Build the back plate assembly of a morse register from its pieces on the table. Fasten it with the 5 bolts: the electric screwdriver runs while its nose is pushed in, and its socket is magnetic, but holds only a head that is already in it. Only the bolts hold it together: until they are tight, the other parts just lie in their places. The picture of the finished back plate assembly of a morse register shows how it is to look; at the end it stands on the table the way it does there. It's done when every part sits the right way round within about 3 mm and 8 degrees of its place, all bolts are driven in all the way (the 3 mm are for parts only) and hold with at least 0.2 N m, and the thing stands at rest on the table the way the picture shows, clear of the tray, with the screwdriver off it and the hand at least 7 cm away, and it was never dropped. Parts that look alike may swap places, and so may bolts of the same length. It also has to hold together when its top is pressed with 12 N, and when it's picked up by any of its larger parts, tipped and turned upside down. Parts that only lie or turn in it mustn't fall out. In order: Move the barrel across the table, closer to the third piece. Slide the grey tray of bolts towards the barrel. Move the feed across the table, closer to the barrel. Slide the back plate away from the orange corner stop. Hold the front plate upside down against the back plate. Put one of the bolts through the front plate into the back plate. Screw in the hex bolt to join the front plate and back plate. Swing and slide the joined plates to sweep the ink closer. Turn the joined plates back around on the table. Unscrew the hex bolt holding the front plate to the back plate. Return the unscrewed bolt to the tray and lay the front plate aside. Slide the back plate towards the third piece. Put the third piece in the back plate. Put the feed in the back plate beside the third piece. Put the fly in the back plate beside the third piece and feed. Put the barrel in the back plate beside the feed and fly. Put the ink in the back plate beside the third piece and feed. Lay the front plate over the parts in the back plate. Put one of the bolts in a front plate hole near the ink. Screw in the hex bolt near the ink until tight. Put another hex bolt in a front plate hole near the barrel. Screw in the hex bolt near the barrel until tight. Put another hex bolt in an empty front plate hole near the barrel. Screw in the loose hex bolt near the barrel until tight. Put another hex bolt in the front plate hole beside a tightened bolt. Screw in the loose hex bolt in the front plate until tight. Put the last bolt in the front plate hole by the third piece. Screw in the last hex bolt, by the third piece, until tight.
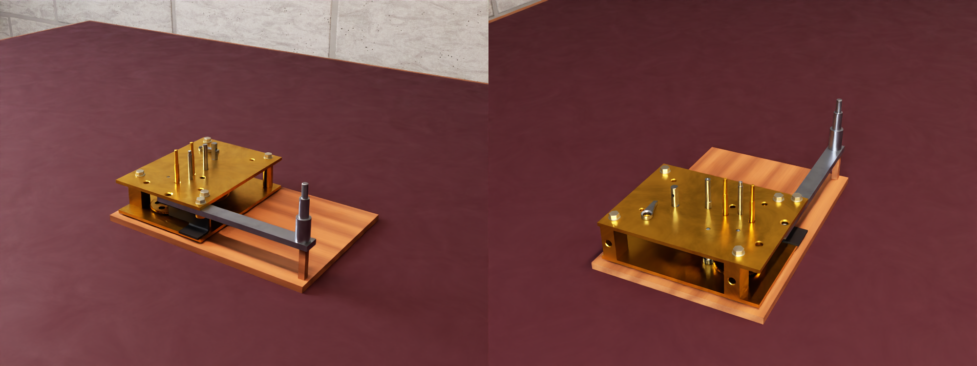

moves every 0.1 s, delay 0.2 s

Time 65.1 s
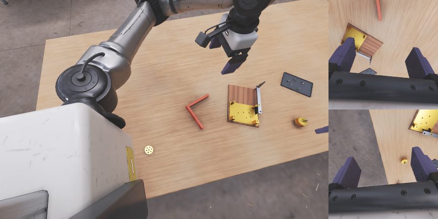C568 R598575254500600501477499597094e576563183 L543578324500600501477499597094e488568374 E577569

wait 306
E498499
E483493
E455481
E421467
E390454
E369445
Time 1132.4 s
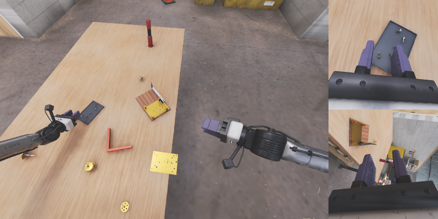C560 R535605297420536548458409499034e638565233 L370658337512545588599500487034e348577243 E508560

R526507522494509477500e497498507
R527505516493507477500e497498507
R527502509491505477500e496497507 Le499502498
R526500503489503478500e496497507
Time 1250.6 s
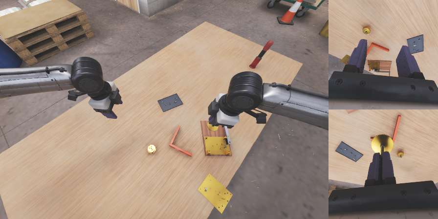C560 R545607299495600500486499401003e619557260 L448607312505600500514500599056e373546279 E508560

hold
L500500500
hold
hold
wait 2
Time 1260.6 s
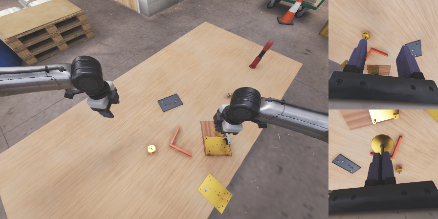C560 R556623298499600499496499400003e623564256 L446607312500600500514500599056e374545278 E508560

R526541498500493500500
R525538498500494500500
R520530498500495500500
R514520499500496500500
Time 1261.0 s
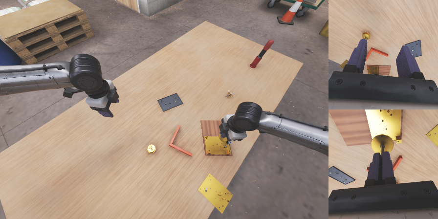C560 R568640297500600499506499400003e628571249 L446606312500600500514500599056e374545278 E508560

R507510500
hold
R501500500
hold
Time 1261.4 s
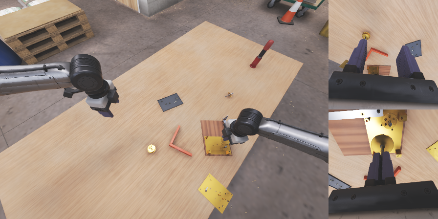C560 R573647297500600499511499401003e630575246 L446606312500600500514500599056e374545278 E508560

R500500500
hold
hold
hold
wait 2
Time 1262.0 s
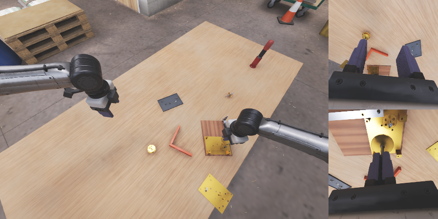C560 R573647297500600499511499401003e630575246 L446606312500600500514500599056e374545278 E508560

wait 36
R496505500
R491512499
R490517498500499500500
R493518498e494506507
R497517499
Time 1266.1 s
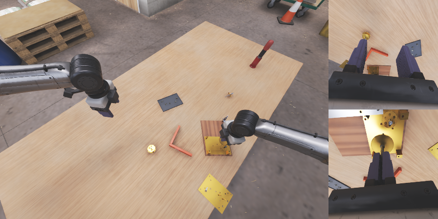C560 R570651297500600499511499401003e629576247 L446606312500600500514500599056e374545278 E508560

R499516500
R499516500
R499515500
R500513500
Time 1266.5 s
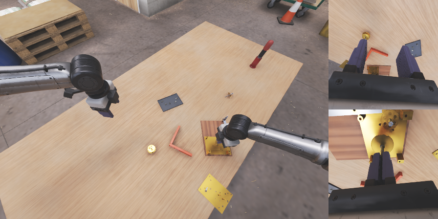C560 R569658296500600499512499401003e627580249 L446606312500600500514500599056e374545278 E508560

R501510500
R501506500
hold
hold
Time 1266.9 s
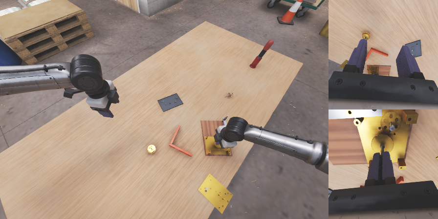C560 R569664296500600499512499401003e626583250 L446606312500600500514500599056e374545278 E508560

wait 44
R500501500
R501502501
R501502501
hold
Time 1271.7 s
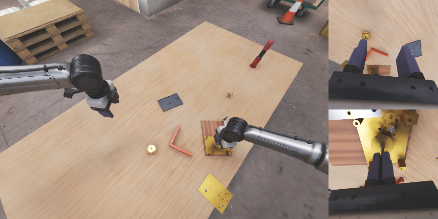C560 R569664296500600499512499401003e626583250 L446606312500600500514500599056e374545278 E508560

hold
hold
R500500500
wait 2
R500501500
R500503500 L500503500
R500505500 L500505500
L500504500
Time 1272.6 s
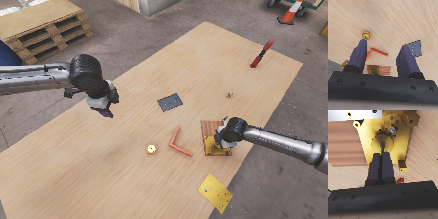C560 R569665297500600499512499401003e626583250 L446606312500600500514500599056e374545278 E508560

hold
hold
hold
hold
hold
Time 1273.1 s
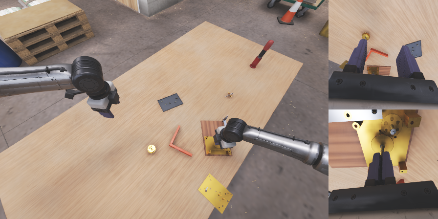C560 R569666297500600499512499401003e626584250 L446607312500600500514500599056e374546279 E508560

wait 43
R500501500500500499514
R500501500500500499506
hold
R500500500
R500498500
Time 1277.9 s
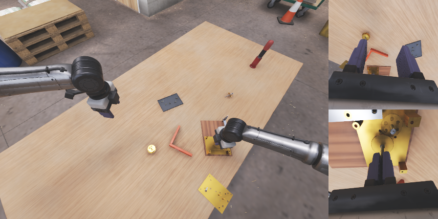C560 R569666297500600499512499401008e625584250 L446607312500600500514500599056e374546279 E508560

R500494500
R501489500
R502484500
R503479501
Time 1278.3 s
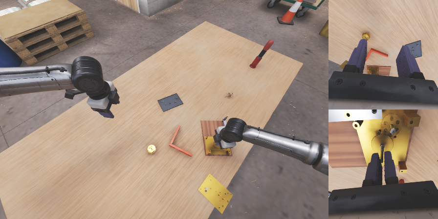C560 R569665297500600499512499401009e626584250 L446607312500600500514500599056e374546279 E508560

R506475501
R507475501
R506480500
R504487500
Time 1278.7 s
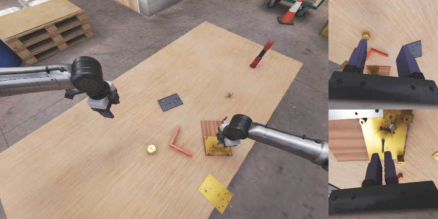C560 R571656297501600499512499401009e628579248 L446607312500600500514500599056e374546279 E508560

R501494500
hold
hold
hold
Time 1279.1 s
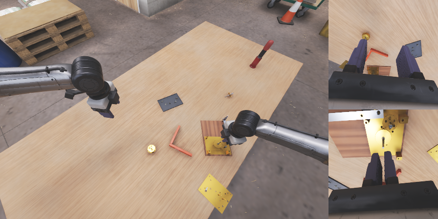C560 R573650297500600499512499401009e630577246 L446607312500600500514500599056e374546279 E508560

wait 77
B497496500
B492489500
B485479500
R503500497500500500500 B479470499
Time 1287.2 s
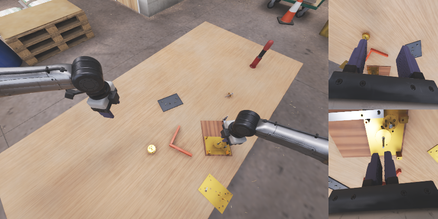C559 R572650297500600499512499401009e629577247 L446607313500600500514500599056e373546279 E508560

B473462499
B468456499
B464451499
B462447499
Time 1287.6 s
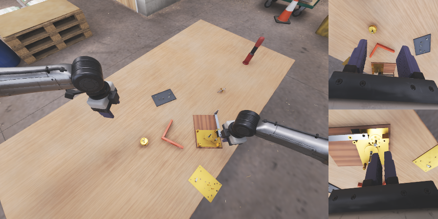C559 R572650297500600499512499401009e628577248 L446607313500600500514500599056e372546280 E508560

B461445499
B461446499
B463448499
B466451499
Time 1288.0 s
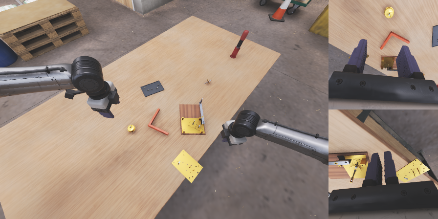C560 R573650297500600499512499401009e627577249 L446607312500600500514500599056e371546281 E508560

B469456499
B473463499
B479470500
B485479500
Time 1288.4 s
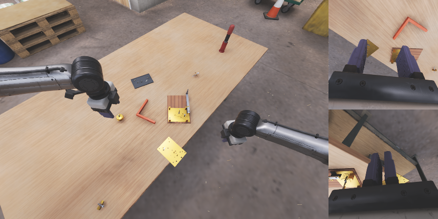C560 R573650297500600499512499401009e628577248 L446607312500600500514500599056e372546280 E508560

B492489500
B498496501
B500500507
B500501517
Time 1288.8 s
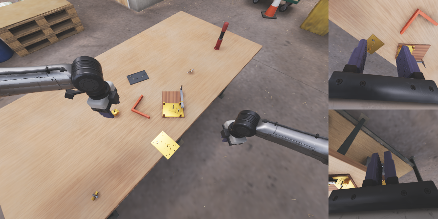C560 R573650297500600499512499401009e629576247 L446607312500600500514500599056e373545279 E508560

B500500527
B500499536
B500499544
B500500552
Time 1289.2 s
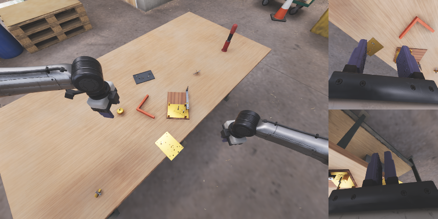C560 R572650297500600499512499401009e630577244 L446607312500600500514500599056e375546280 E508560

B499500560
B500500566
B500500571
B500500575
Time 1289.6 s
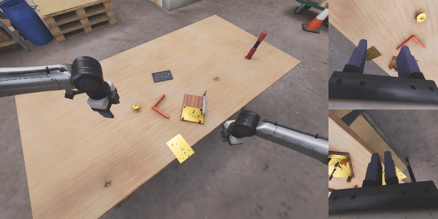C560 R572650297500600499512499401009e631577243 L446607312500600500514500599056e376546281 E508560

B500500579
B500500582
B500500583
B500500582
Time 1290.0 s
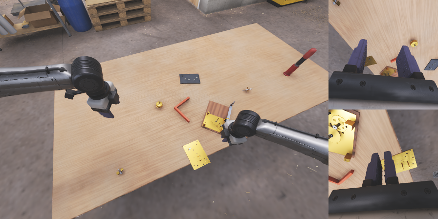C560 R573650297500600499512499401009e631577242 L446607312500600500514500599056e376546282 E508560

B500500581
B500500579
B500500575
B500500570
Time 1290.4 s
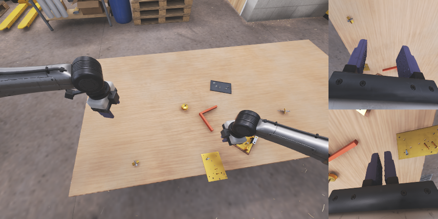C560 R572650297500600499512499401009e631577242 L446607312500600500514500599056e376546282 E508560

B500500565
B500500559
B500500552
B500500544
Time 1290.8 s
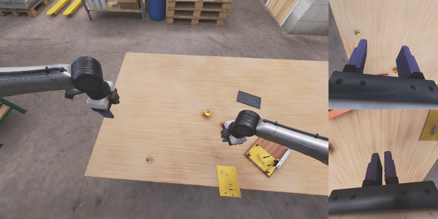C560 R572650297500600499512499401009e631577243 L446607312500600500514500599056e376546281 E508560

B500500535
B500500526
B500500517
hold
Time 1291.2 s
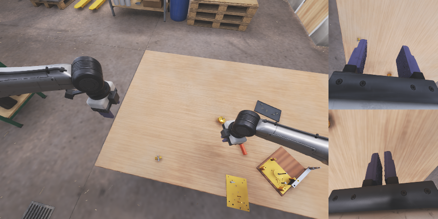C560 R572650297500600499512499401009e630577245 L446607312500600500514500599056e374546280 E508560

hold
hold
hold
hold
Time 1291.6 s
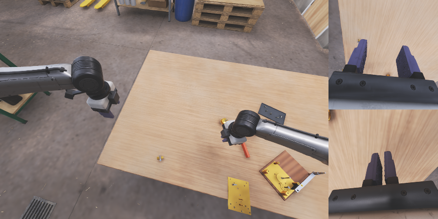C560 R573650297500600499512499401009e630577246 L446607312500600500514500599056e374546278 E508560

hold
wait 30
R500498500 L501501499500499500504
R499491500 L505505496500494500500
R499481500 L510511492500488500500
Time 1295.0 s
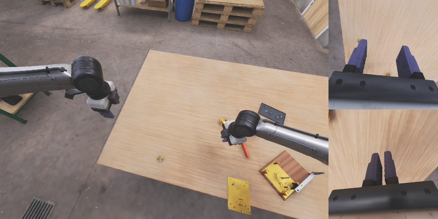C560 R572650297500600499512499401009e630577246 L446607312500600500514500599056e374546279 E508560

R499471499 L515518488500482500500
R499464498 L518523485500477500500
R498457498 L521526483500473500500
R498454499 L523526482500472500500e519506516
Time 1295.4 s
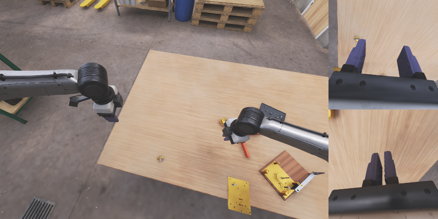C560 R572643297500600499512499401009e631573245 L450612309500600500498500600060e376547281 E508560

R498453499 L523526481500471500500
R498454498e502478497 L522526481500471500500
R498458498 L521526481500471499500
R499465498 L522526481500471499500
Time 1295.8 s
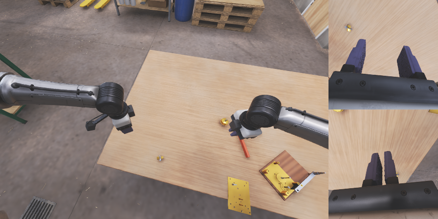C560 R571623296500600500512500401009e632566243 L460623302499600500458499591060e384550288 E508560

R499475498 L522527481500472500500
R499484499 L523527481500472500500
R499492500 L523527481500471500500e527521513
Re499497500 L523527481500471499500
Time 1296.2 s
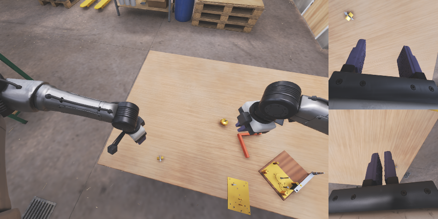C560 R571609295500600499512499401009e633560242 L469636294499600500424499565060e393558295 E508560

L523527481500471500500
L523526481500471500500
L523528480500471500500
L522527480500473499500
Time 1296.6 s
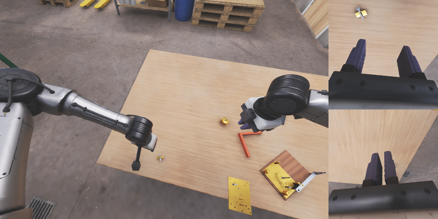C560 R570605295500600499512499401009e632557243 L479645286499600500404499528060e405566300 E508560

L521526481500479499500
L519524483500487500500
L515520487500494500500
L510514492e514511499
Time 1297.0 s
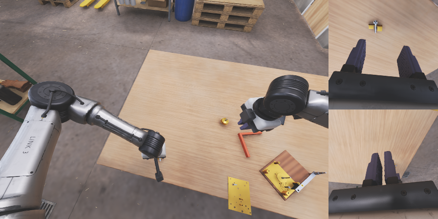C560 R570605295500600499512499401009e632557243 L489657278500600500400500490060e416580302 E508560

L505507497
L501502500
hold
hold
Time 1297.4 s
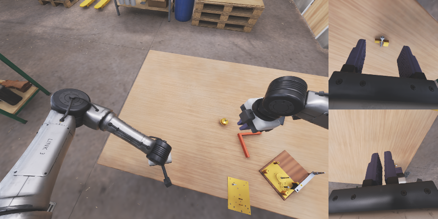C560 R570606295500600499512499401009e632557243 L494664274499600500401499485060e423587302 E508560

R500500500
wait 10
L500501500500500500494
L500507501
L500515503500499500500
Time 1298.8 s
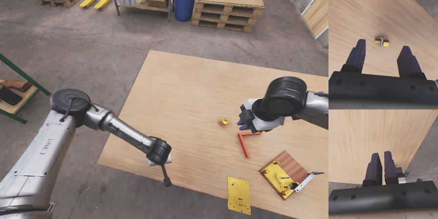C560 R570607295500600499512499401009e632557243 L494664274500600500401500485060e423587302 E508560

L500519504500499500494
L500520503500499500500
L500518502
L500516501
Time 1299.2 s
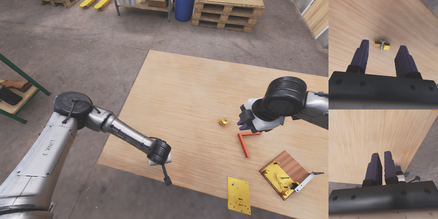C560 R570607295500600499512499401009e632557243 L494670275499600500401499484048e423590301 E508560

L500514501e502507499
L499514500
L499509500500500500503
hold
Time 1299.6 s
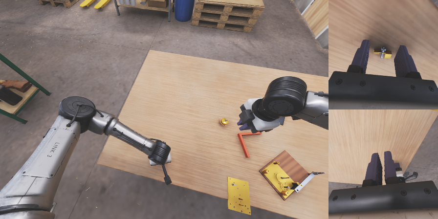C560 R570606295500600499512499401009e632557243 L494676276500600500401499484048e423595300 E508560

hold
L500500500500500500494
L500500500500500500494
hold
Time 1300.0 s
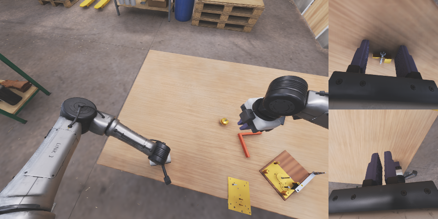C560 R570606295500600499512499401009e632557242 L494678276499600500401499484051e424596299 E508560

hold
L500500500500500500494
hold
L500500500500500500494
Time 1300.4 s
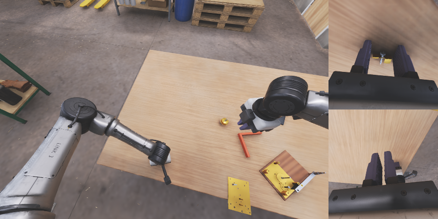C560 R570606295500600499512499401009e632557243 L493679276499600499401499484042e424596299 E508560

hold
hold
L500500500500500500494
L500500500500500500494
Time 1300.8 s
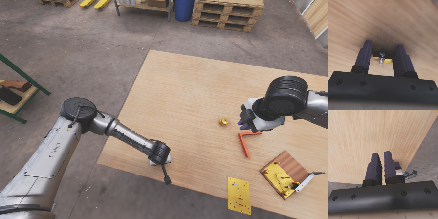C560 R570606295500600499512499401009e632557243 L493679276499600499401499484036e424596299 E508560

hold
hold
L500500500500500500494
hold
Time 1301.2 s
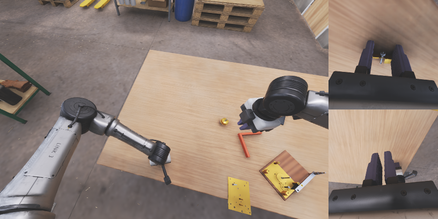C560 R570606295500600499512499401009e632557243 L493679276499600499401499484034e424596299 E508560

hold
hold
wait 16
R498500500500500501521 L501498500
R490501502500501504500 L501491501501501500500
